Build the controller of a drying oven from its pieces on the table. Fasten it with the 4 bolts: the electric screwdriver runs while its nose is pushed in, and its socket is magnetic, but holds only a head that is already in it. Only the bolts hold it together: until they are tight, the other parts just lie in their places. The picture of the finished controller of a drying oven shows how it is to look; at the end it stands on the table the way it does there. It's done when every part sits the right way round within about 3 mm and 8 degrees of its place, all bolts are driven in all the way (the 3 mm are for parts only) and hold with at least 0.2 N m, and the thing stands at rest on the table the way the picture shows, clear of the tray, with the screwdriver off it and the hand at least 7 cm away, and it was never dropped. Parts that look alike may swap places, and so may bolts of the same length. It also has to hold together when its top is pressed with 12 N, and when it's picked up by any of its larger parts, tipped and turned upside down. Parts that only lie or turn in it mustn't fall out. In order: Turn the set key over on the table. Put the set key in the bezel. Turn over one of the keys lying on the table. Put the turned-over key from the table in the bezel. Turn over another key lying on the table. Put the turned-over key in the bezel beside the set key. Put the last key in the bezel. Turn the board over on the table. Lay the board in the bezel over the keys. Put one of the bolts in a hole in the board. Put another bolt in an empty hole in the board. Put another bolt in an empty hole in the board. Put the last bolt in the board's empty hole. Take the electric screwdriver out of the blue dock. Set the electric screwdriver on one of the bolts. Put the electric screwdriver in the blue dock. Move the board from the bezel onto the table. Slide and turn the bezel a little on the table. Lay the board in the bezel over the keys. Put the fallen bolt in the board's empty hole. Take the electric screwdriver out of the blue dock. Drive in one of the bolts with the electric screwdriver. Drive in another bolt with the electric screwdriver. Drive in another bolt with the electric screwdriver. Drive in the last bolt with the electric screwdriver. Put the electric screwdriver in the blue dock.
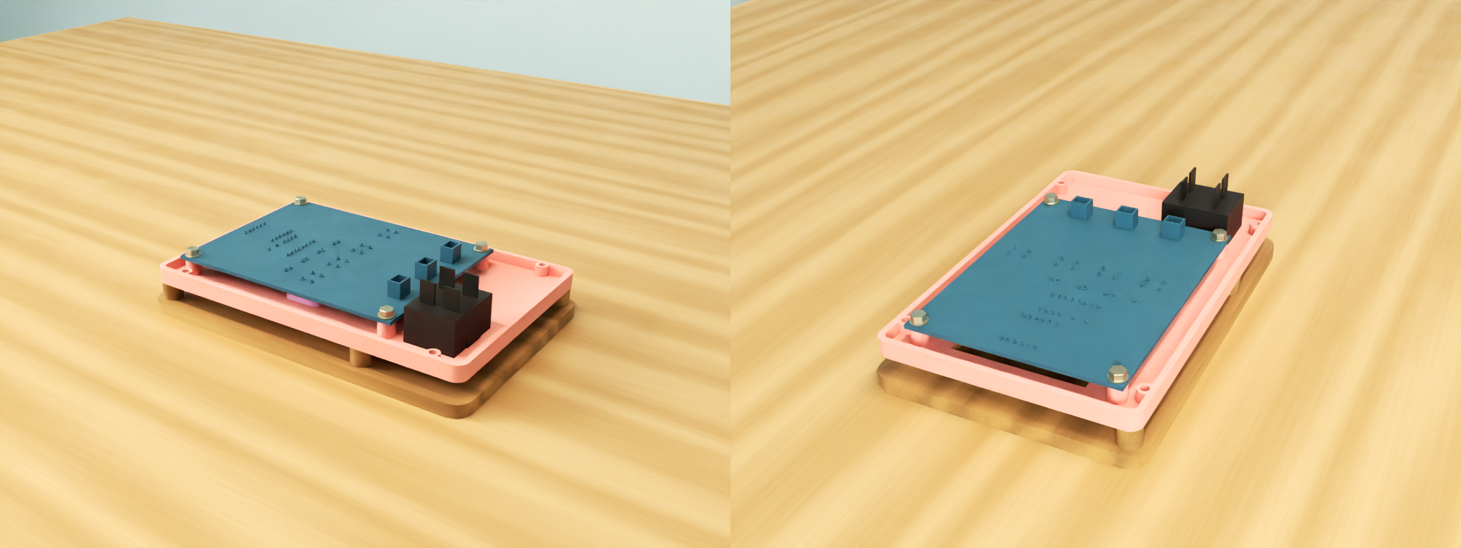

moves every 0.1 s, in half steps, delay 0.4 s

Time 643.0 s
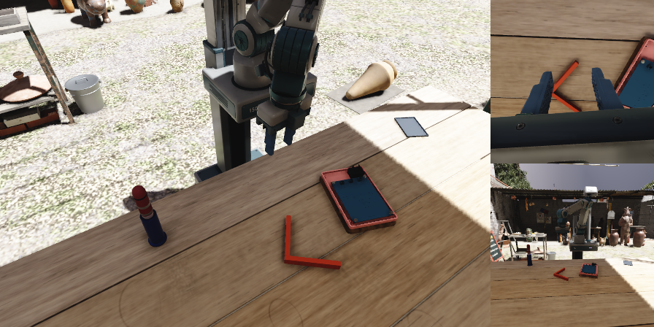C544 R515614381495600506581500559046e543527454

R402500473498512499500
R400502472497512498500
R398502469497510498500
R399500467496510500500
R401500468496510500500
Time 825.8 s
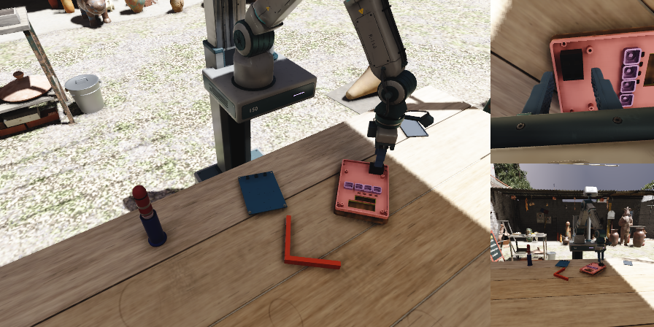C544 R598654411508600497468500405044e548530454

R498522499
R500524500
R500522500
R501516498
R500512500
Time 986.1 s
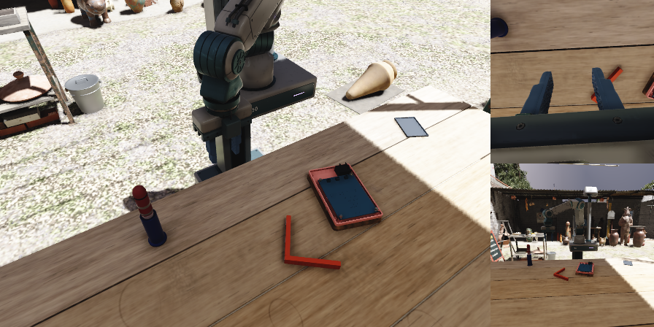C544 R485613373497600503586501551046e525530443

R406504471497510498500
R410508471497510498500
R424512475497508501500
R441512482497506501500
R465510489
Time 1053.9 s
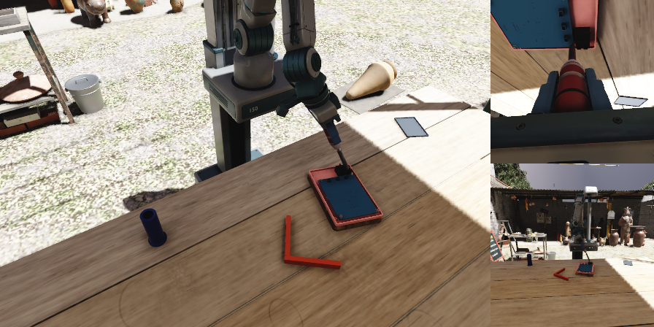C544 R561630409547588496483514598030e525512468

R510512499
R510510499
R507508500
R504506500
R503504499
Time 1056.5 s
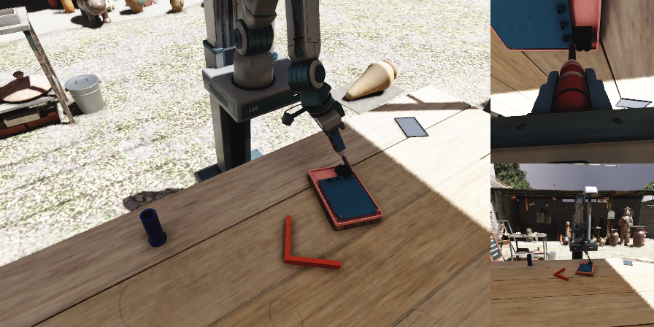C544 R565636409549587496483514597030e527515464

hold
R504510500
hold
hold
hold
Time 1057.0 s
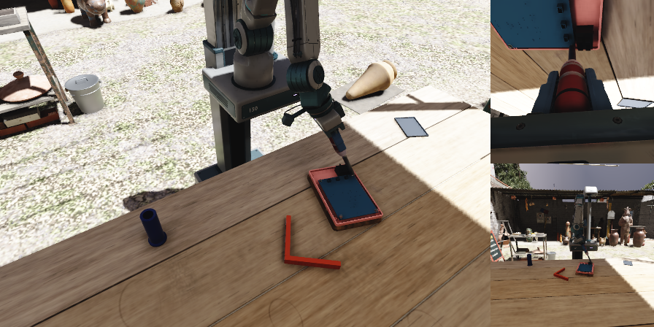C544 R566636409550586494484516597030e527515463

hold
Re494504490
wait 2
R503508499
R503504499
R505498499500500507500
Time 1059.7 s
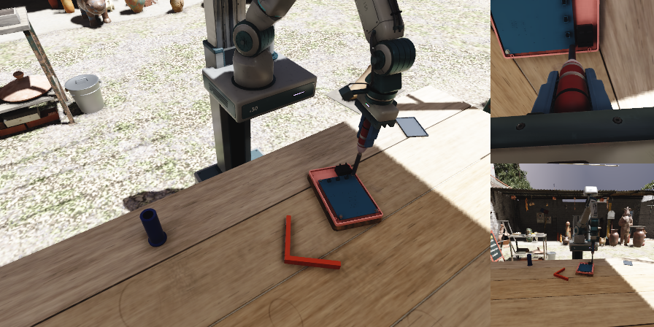C544 R581631407500600499479501598030e553521473

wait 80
R501502498501500498500
hold
hold
hold
hold
hold
hold
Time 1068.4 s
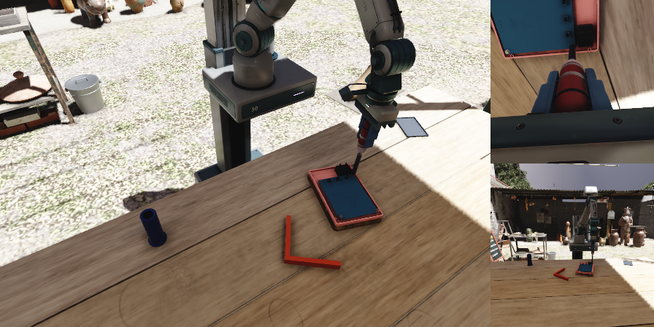C544 R581631407500600500479500598030e553521472

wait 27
R502506501
R502508501
R502508501
R502508501
R502510501
hold
R500508500
hold
R502510501
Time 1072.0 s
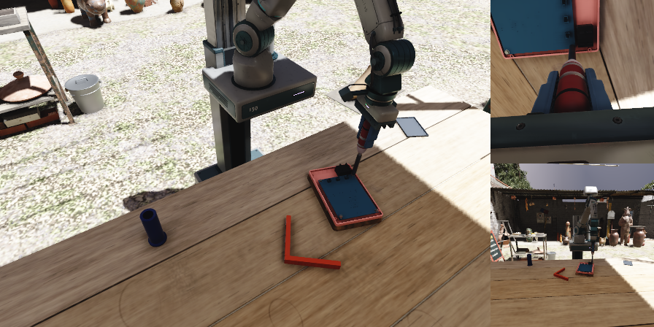C544 R581632407500600500479500598030e554521472

hold
hold
R502510501
hold
hold
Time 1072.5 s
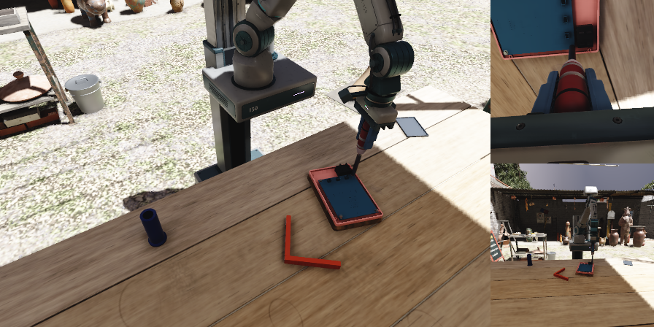C544 R581633407500600500480501598030e554521472

R503510499
hold
hold
R500510500
hold
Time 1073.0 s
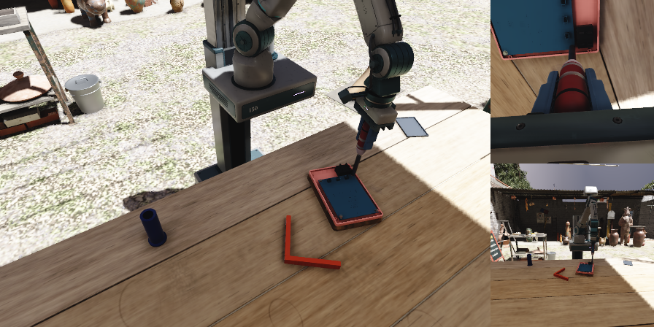C544 R581634407500600499479501598030e554522472

R502510501
hold
R503510499
hold
R502510501
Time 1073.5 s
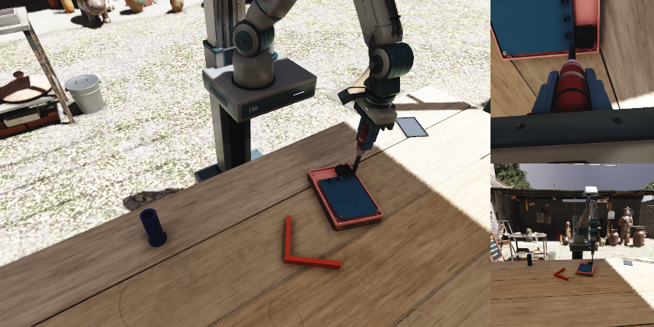C544 R580634407501600500479501598030e554522472

R502510501
hold
R503512499
hold
hold
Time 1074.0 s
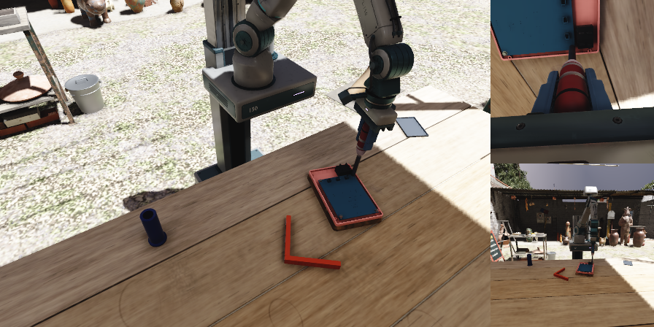C544 R581634407500600499479501598030e554522472

R502510501
hold
hold
hold
hold
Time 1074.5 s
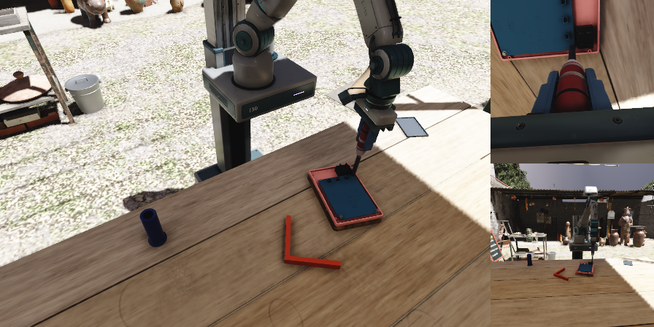C544 R581634407500600500479500598030e554522471

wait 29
R503508499
R501506498503500499500
R502502492507500500500
R503502483513500501500
R507504472523500504500
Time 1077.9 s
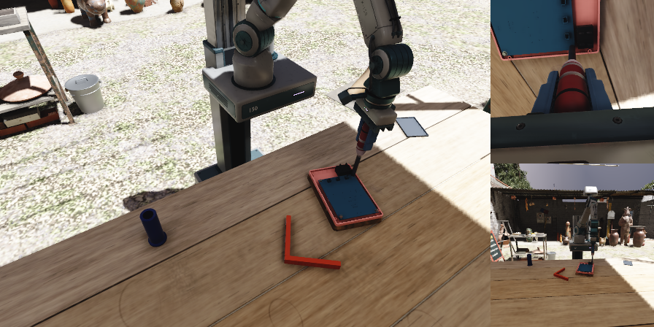C544 R581634407500600500479501598030e554522471

R508508463531500506500
R509512457535500507500
R510514455537500508500
R509512461531500506500
R505506471522500506500
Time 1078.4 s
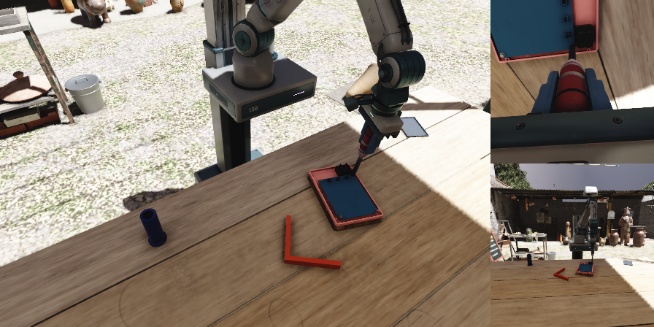C544 R582634402497598517480482596030e557530461

R503496483512500503500
R499486490506500501500
R495478493500500500500
R489476487494500499500
R475478476488500497500
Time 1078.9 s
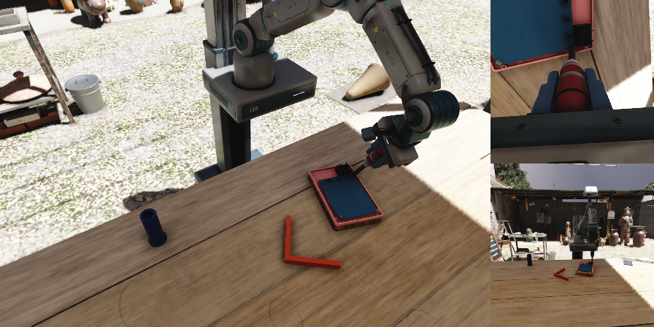C544 R583635394491590543482457588030e560548444

R459482460480500495500
R444482442472500493500
R432484433465500493500
R428488428463500492500
R435492432465500493500
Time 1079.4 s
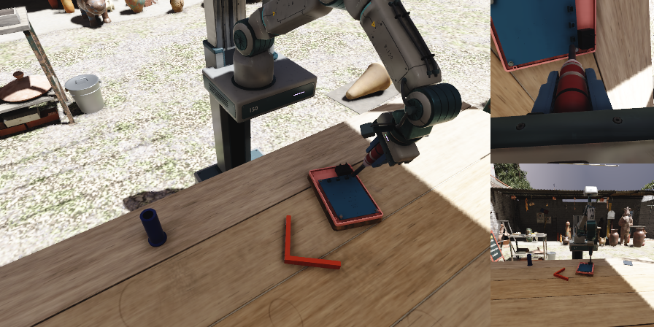C544 R578630388493593535481464591030e556544445

R450498446471500495500
R464502463480500495500
R480506479489500498500
R491506492496500500500
R499504497
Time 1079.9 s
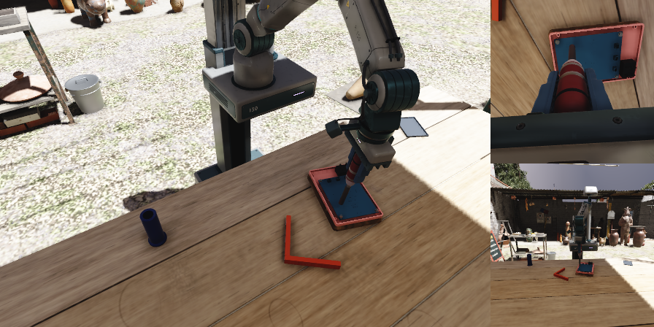C544 R563628372499600507480493598030e549536447

hold
hold
hold
hold
hold
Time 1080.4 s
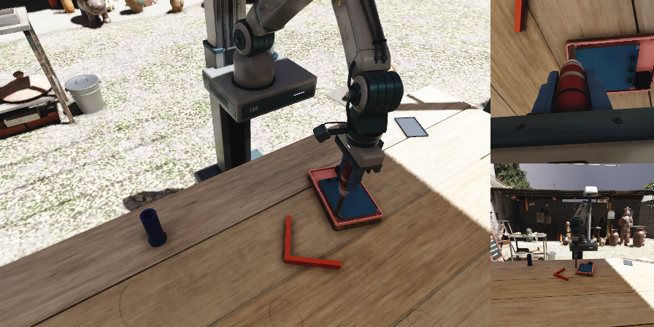C544 R559629368501600500479500598030e547535447

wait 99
R503498502
R507500504
R512500507
R513502505
R513504505498500499500
R511506504
R508504502
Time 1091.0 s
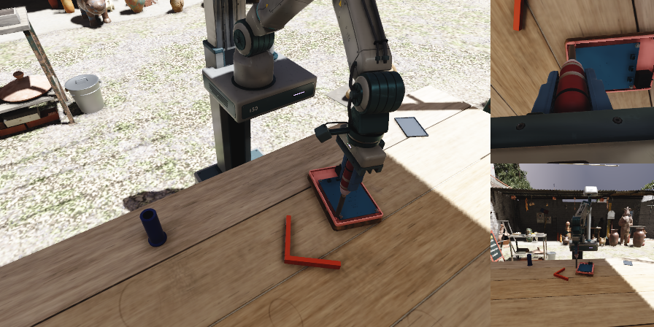C544 R560629369500600500480500598030e548535447

hold
R500500500
hold
hold
R500500500
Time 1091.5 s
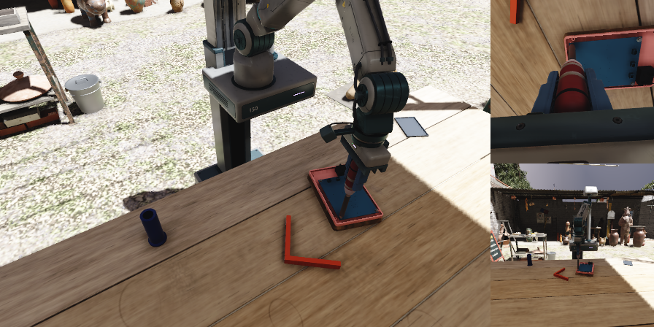C544 R563631369501600499479501598030e549535448

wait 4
R499500502
R499506502
R499510502
R499514502
R500512500
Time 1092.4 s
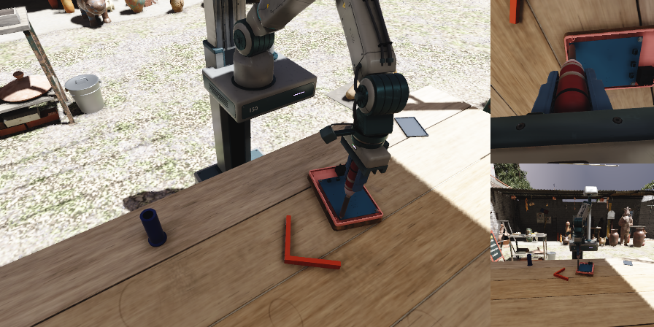C544 R563631369501600499479501598030e549535448

R499510502
R500512500
hold
R502510501
hold
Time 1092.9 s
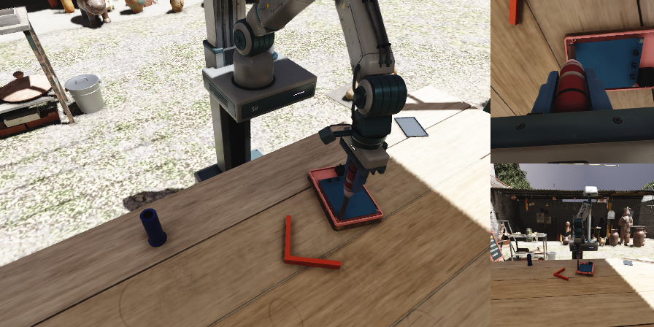C544 R563632369501600499479501598030e549535447

R502512501
hold
R502512501
R500512500
R500512500
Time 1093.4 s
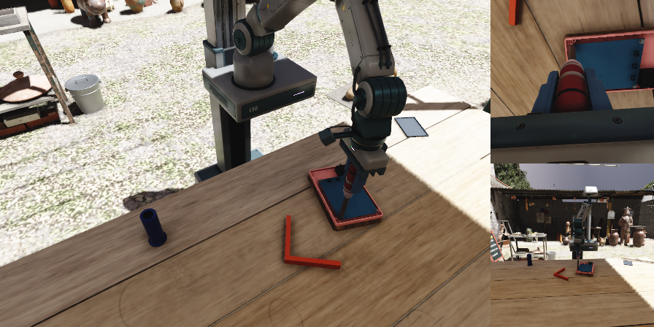C544 R563633369500600499480501598030e549536447

hold
R502512501
R502512501
R502514501
hold
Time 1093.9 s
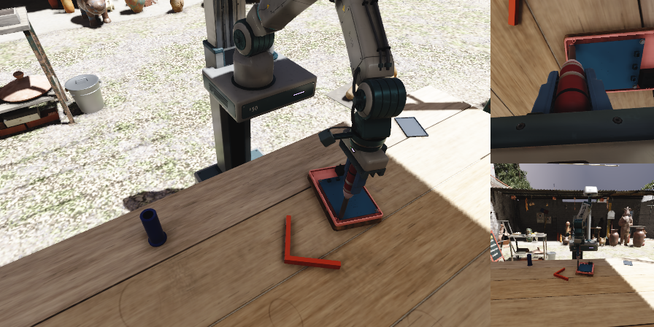C544 R563633369501600499479501598030e549536447

hold
hold
hold
hold
hold
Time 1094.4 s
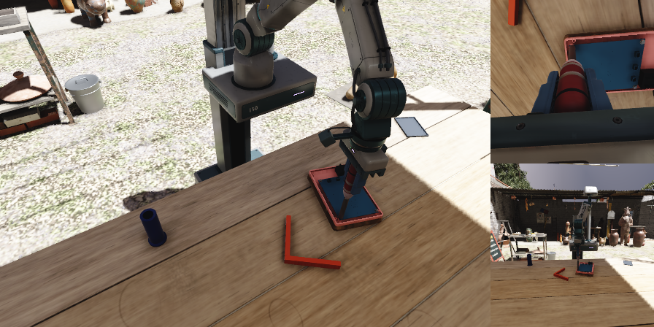C544 R563634369501600499479501598030e549536447

R500514500
hold
hold
hold
hold
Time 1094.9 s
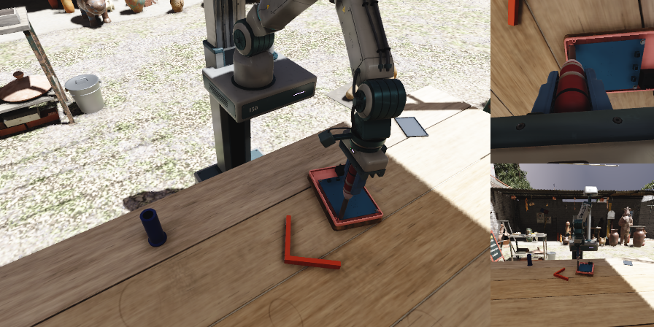C544 R563634369501600499479501598030e549536447

R502514501
hold
hold
hold
hold
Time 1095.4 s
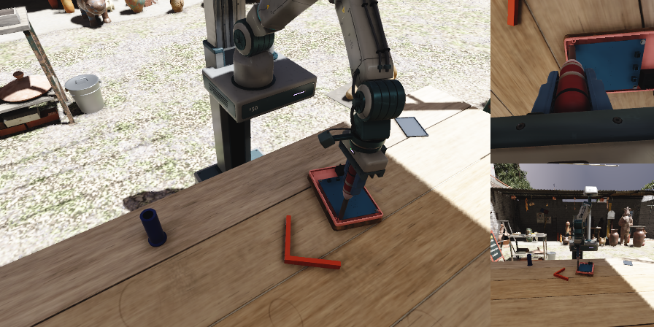C544 R563634369501600499479501598030e549536446

hold
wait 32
R500512500
R500510500
R501506503498500499500
R498504508492500498500
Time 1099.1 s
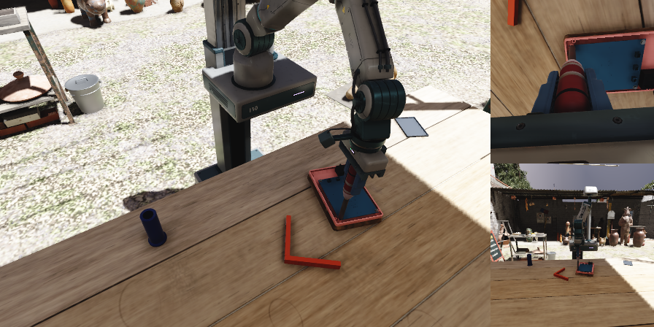C544 R563634369501600499479501598030e549536447

R497502517483500497500e490468529
R494504527475500495500
R494508534469500494500
R493512540463500492500
R493512540463500492500
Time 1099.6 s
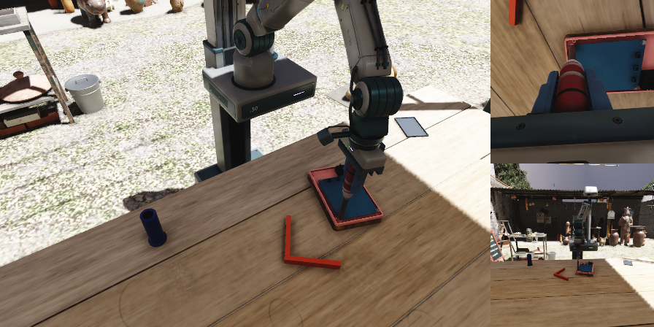C544 R562634371502600493479508598030e548532450

R494508534468500491500
R495504525478500494500
R498496515486498496500
R498484511492500498500
R499476506498500499500
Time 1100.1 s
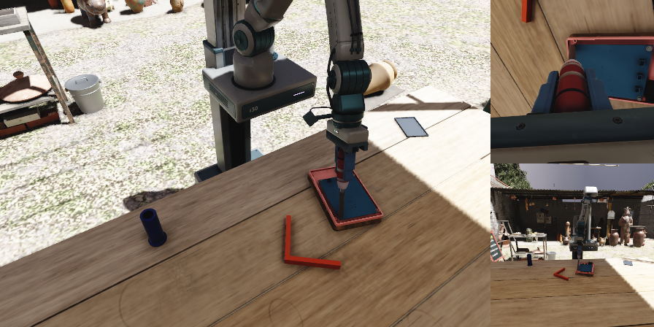C544 R560635380508592461481540590030e544520465

R509470505504500500500
R520462505511500502500
R532452509519500504500
R542440515527500506500
R552434518533500507500
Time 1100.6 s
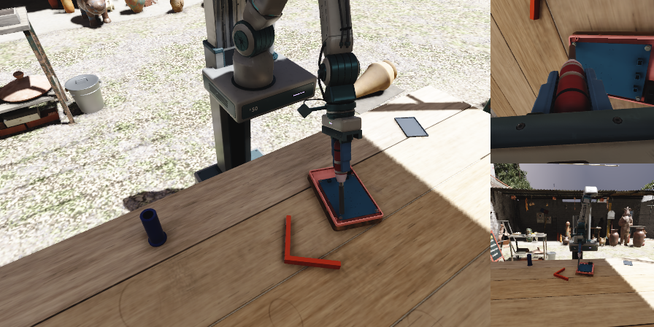C544 R561631383510589456482545588030e542517469

R556432519534500508500
R555434516533500507500
R549442515531500506500
R539456513525500505500
R525472510517500503500
